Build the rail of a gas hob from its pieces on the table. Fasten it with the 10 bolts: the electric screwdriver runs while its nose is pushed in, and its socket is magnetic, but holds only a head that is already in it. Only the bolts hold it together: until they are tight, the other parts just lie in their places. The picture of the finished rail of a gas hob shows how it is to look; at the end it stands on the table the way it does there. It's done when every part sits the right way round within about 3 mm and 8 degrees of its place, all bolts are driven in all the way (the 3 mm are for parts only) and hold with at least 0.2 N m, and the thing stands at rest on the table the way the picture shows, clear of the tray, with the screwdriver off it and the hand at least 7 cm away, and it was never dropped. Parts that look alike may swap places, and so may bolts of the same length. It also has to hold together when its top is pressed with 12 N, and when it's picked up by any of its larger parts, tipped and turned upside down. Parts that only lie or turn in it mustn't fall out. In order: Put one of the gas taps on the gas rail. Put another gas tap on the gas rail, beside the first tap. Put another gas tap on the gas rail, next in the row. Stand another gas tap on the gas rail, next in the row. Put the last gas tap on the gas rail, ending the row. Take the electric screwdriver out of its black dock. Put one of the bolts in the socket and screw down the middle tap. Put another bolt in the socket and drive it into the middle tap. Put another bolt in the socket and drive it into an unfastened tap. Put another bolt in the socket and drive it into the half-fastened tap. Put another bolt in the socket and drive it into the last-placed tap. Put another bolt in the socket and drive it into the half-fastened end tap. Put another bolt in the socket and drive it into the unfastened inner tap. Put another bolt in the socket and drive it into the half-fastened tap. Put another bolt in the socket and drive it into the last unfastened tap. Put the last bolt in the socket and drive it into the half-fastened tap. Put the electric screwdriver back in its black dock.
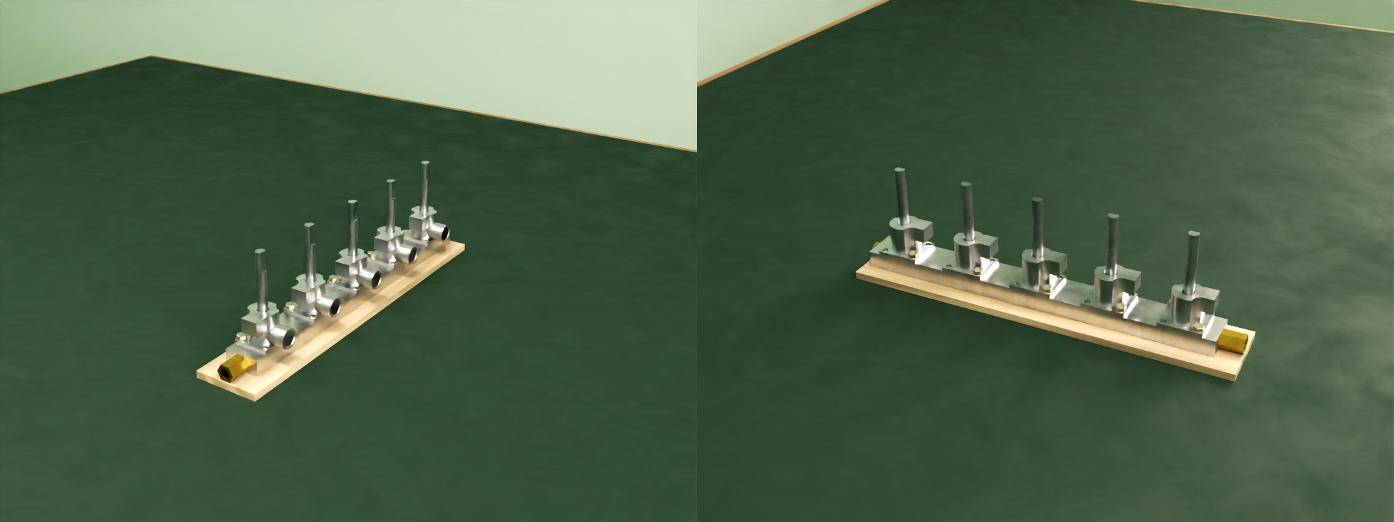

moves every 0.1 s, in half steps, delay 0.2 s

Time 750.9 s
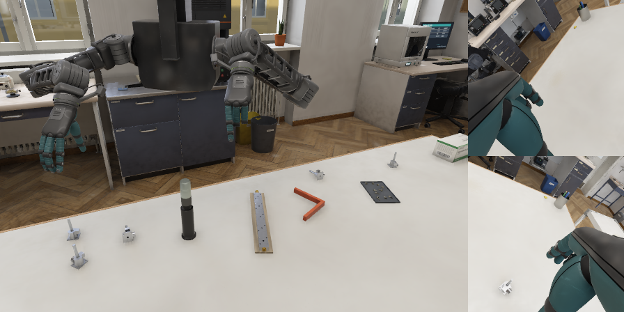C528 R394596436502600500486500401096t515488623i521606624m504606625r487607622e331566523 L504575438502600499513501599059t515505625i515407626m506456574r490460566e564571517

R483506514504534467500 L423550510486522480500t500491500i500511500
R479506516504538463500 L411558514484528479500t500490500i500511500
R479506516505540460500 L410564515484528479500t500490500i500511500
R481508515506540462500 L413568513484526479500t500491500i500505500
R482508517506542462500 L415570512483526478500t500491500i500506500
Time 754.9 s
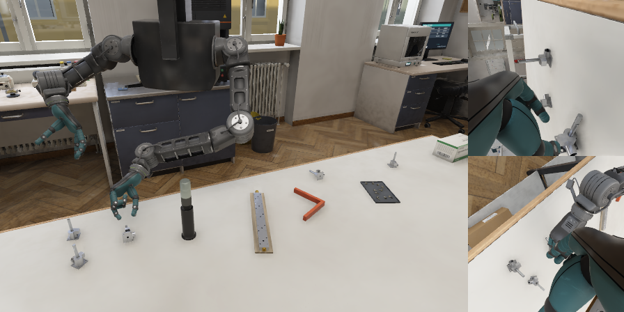C528 R363608472474568432589545510096t515488623i521606624m504606625r487607622e313587573 L418656450531556424593500537017t515476624i515431626m506456574r490459566e512603510

R486504515518544471500
R485502513518546471500
R485502513520546470500
R483502514521544472500
R483502514521544472500
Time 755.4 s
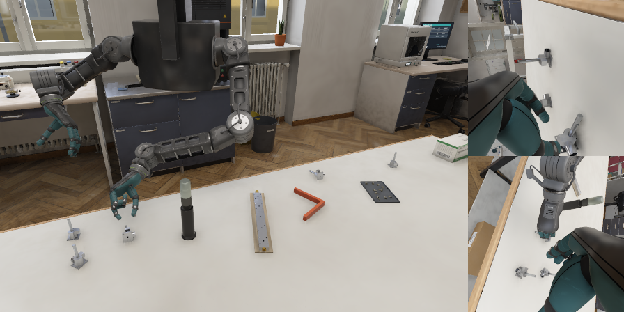C528 R360609477471584455595522479096t515488623i521606624m504606625r487607622e314589577 L418656450531557424593500537017t515476624i515431626m506456574r490459566e512603510

R483502514521544472500
R481504515521544472500
R480506514521544472500
R480506514521544472500e512520514
R480506514521540472500
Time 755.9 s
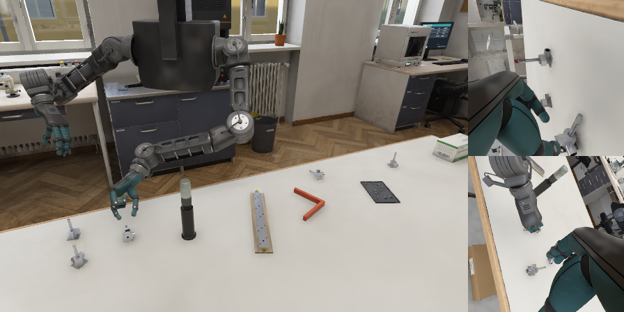C528 R355611482485598485581504441096t515488623i521606624m504606625r487607622e316592581 L418656450531557424593500537017t515476624i515431626m506456574r490459566e512603510

R482506513518536476500
R485504511513528483500
R492502507508516491500
R497502502504506495500
hold
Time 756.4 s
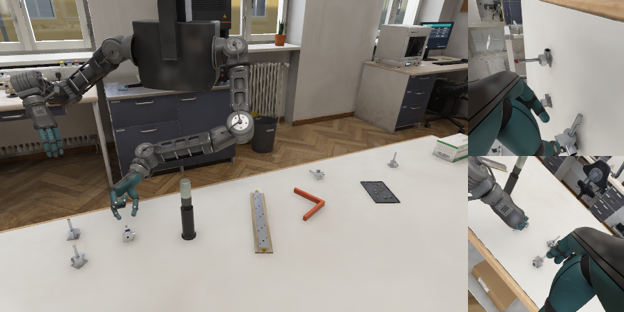C528 R352612486499600500564500423096t515488623i521606624m504606625r487607622e318596584 L418656450531557424593500537017t515476624i515431626m506456574r490459566e512603510

hold
hold
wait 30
L501502495
L505504488
L506510478
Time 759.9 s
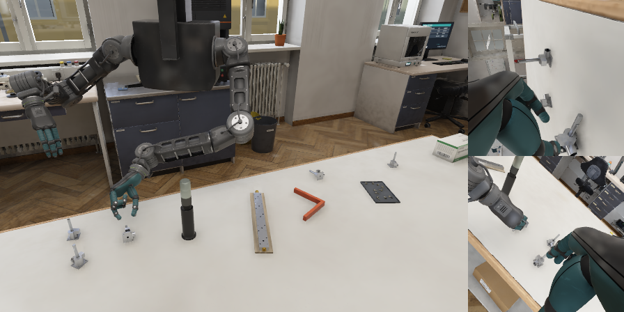C528 R352612486500600500564500423096t515488623i521606624m504606625r487607622e318596584 L418656449531556424593500537017t515476624i515431626m506456574r490459566e512603510

L508518470e494494494
L506518471
L507514475498500501500
L507512480
L506512483
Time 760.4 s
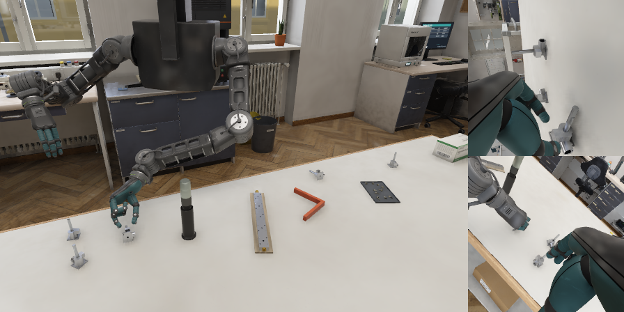C528 R352612485500600500564500423096t515488623i521606624m504606625r487607622e318596584 L420660443531556423593500538017t515476624i515431626m506456574r490459566e511602509

L504508486
L501506490
hold
L499500498
Lt500499500i500502500
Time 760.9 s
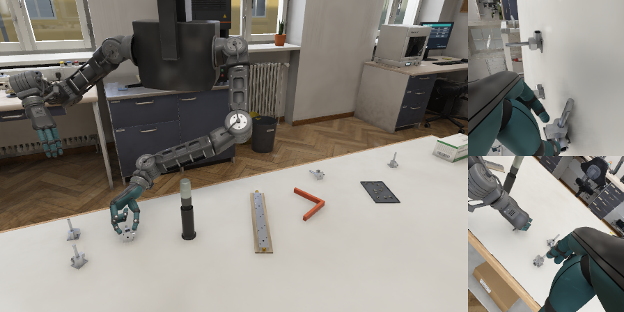C528 R352612486500600500564500423096t515488623i521606624m504606625r487607622e318596584 L420662440531556423593500538017t515476624i515431626m506456574r490459566e510602509

Lt500495500i500506500
hold
Lt500496500i500506500
Lt500496500i500506500
Li500506500
Lt500496500i501506500
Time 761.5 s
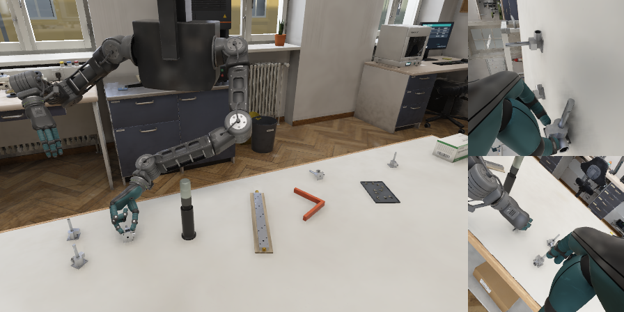C528 R352612486500600500564500423096t515488623i521606624m504606625r487607622e318596584 L420662439531556423593500538008t515470624i515438626m506456574r490459566e510602509

Lt500501500i501506500
Lt500499500i500503499
Lt501492498i501508497m500500499r500500499
Lt501484495i502513494m500500497r500500497
Lt502481494i503516494
